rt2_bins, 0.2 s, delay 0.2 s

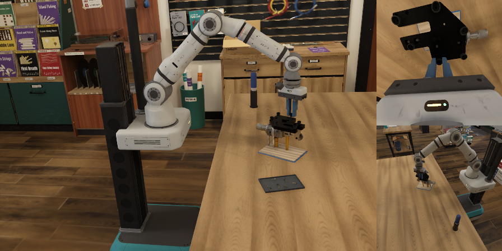R 660 -52 168, 0 0 -100, -81 58 0, 15. Base. Camera 529 -1617 758, -19 91 -38, 98 18 -7

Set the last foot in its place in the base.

0 128 128 126 128 128 128 255 128 128 128
